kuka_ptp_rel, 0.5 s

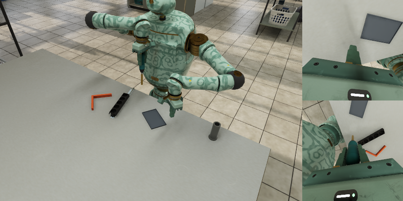R joints 121 11 -82 116 149 -111 57, 325 10 298, 0 0 -100, 100 -8 0, 32. L joints 80 62 -76 121 115 -111 -123, 432 279 112, 0 0 -100, -59 -81 0, 0. Torso joints 258. Base. Camera 1181 606 866, -66 -41 -63, -54 84 3

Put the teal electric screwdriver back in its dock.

R: PTP_REL {A1 0.03, A2 0.02, A3 0.02, A4 0.06, A5 0.01, A6 0.02, A7 0.04}
R: GRIP(22.0)
L: PTP_REL {A1 0.02, A2 0.02, A3 -0.01, A4 0.07, A5 0.01, A6 -0.01, A7 0.06}
SET_base({forward 3.2, left 119.5, turn_left -0.09})
